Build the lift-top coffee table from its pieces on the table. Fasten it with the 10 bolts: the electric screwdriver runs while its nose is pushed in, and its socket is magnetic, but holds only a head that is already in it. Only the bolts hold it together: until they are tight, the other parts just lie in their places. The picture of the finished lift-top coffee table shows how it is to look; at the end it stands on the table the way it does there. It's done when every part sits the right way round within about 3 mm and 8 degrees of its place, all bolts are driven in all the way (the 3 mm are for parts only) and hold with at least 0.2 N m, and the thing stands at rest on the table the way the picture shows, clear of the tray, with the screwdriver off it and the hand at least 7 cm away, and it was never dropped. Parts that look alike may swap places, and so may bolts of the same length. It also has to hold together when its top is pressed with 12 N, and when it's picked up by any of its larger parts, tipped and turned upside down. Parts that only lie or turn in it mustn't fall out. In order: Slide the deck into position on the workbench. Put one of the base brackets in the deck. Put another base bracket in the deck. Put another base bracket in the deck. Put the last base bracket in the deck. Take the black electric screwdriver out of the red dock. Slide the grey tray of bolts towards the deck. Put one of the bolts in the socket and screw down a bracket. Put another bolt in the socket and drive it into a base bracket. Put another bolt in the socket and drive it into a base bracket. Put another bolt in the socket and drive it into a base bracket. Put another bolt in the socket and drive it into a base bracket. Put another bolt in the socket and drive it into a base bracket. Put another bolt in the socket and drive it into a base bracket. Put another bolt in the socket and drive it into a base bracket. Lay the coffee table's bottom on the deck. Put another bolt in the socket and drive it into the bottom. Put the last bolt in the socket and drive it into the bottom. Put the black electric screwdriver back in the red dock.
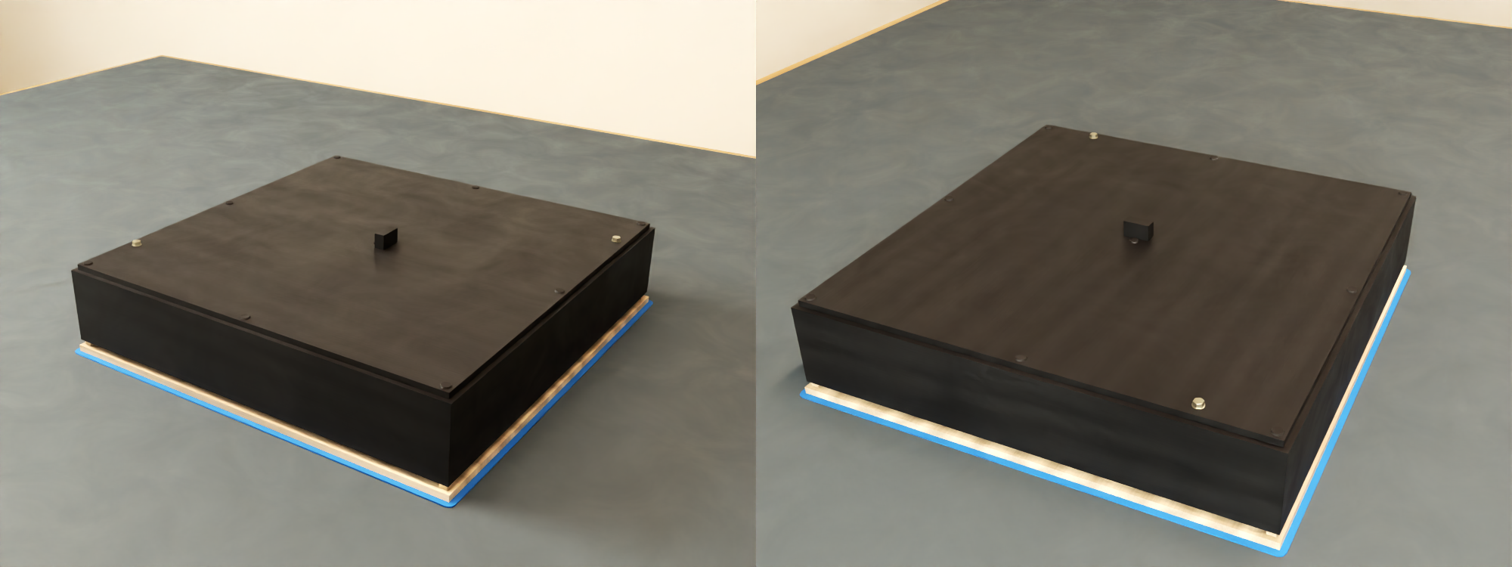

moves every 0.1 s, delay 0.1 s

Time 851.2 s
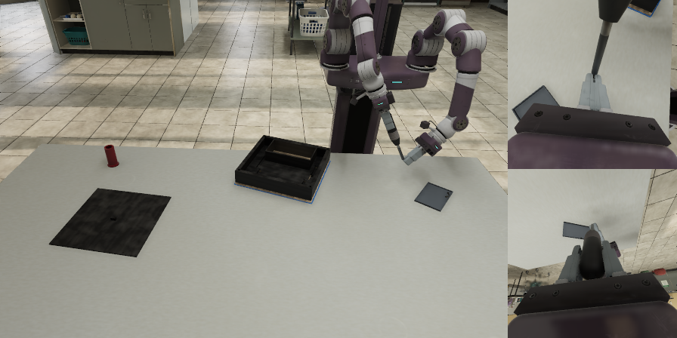C534 R626661560547587487519504598035e593565619 L646698555431571488498515599002e686591582

R500498501497495500500
hold
hold
Re500497497
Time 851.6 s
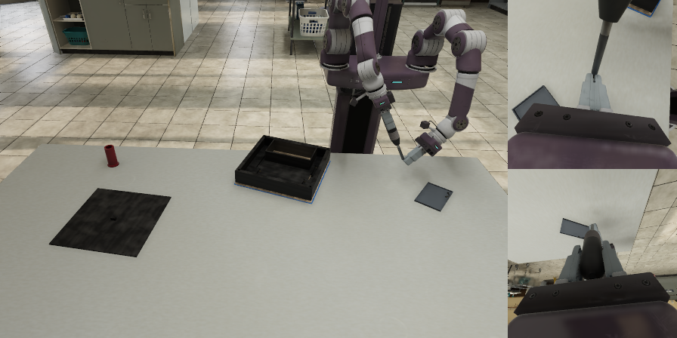C534 R626661560547587488512508599035e592565619 L646698555431571488498515599002e686591582

hold
hold
hold
hold
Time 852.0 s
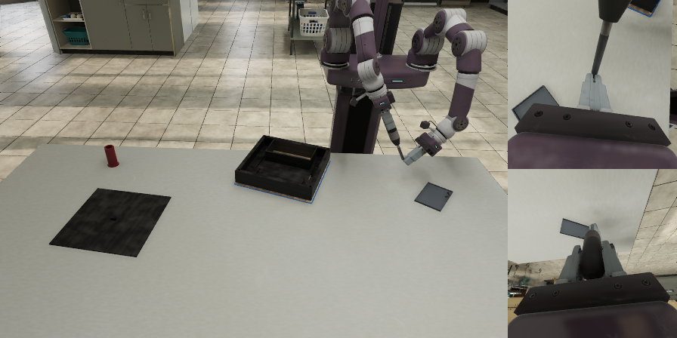C534 R626661560547587488512508599035e593565618 L646698555431571488498515599002e687591581

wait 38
L499499501500500500514
L499499501500500500508
hold
hold
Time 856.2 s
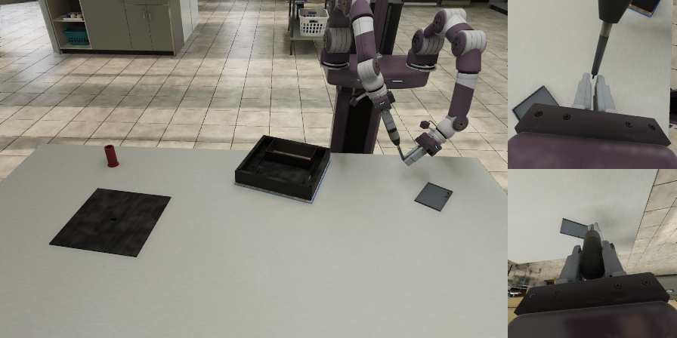C534 R626661560547587487512508599035e593565619 L646698555431571488498515599010e686591582

L501499502
L504498502
R499497501 L510496501499501499500
R498495501500501500500 L517495500497502497500
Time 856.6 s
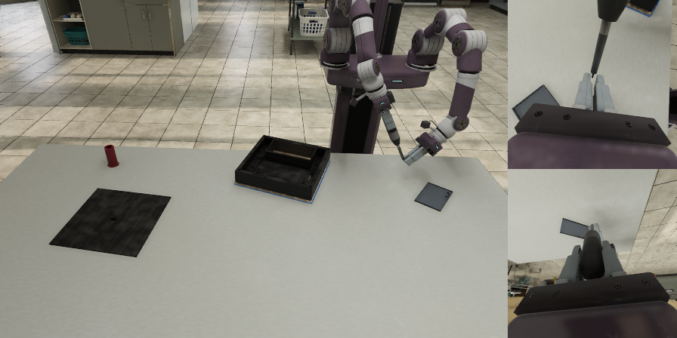C534 R626661560547587487512508599035e593565618 L647698555431571488499515599010e687591582

R491492501501504500500 L527496499494504493500
R482490501502508501500 L536498497491507489500
R469490500504514502500 L542499496489510486508
R456494498507522503500 L547500496489513483500
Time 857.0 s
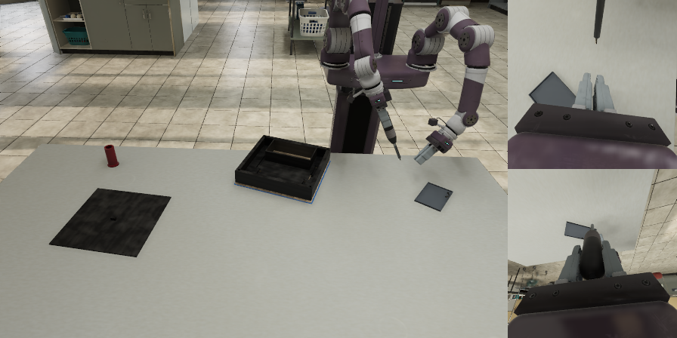C534 R621658560545588486520506598035e591563620 L660697554438577486508524597010e692587583

R447497497508527503500 L550499497490515481500
R442498497509530503500 L551498497491516481500
R441498499509531503500 L553497499492517480500
R441499502509532502500 L556495501494519480500
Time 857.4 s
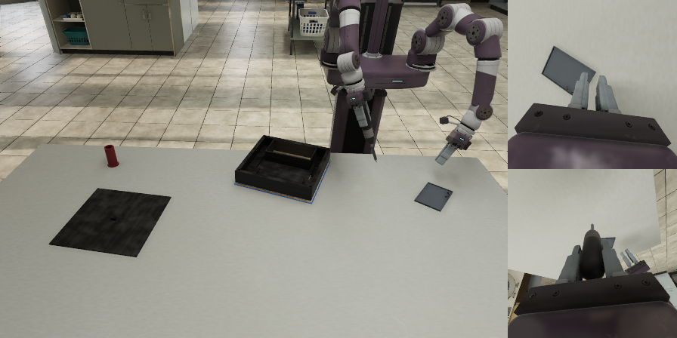C534 R599657559535592481556496583035e585559621 L680697552455588485535532588018e699582586

R440499504509532502500 L558492503496520480500
R440498505509532502500 L556490506498521481500
R440498507508532503500 L555489507500521482500
R440498508508532503500 L554489509502521483500
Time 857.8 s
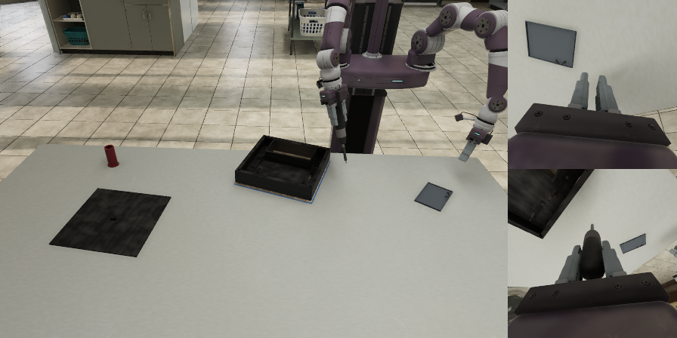C534 R574657560523595480586489549035e578557621 L704693554476597489566524571018e706576589

R443497509508531502500 L550490510503520484500
R446497511507529502500 L546490509503519485500
R447497512506529502500 L537495508503515488500
R446496514507530502500 L525503506503510492500
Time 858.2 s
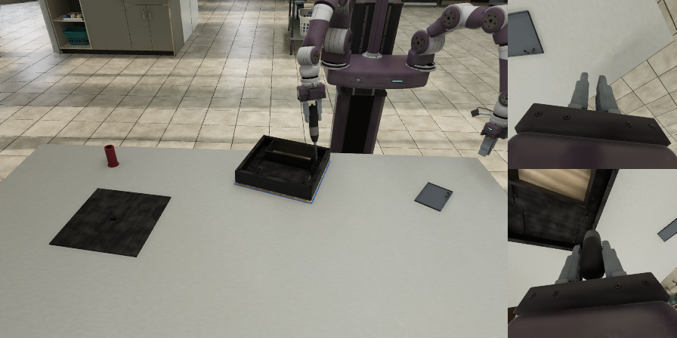C534 R551657564512598483599489507035e570556621 L724690557494600497586507551018e711572590

R446495515507530502500 L514507504502506495500
R446496515506529502500 L506507502
R446495516506529502500 L502505501
R448494518506529502500
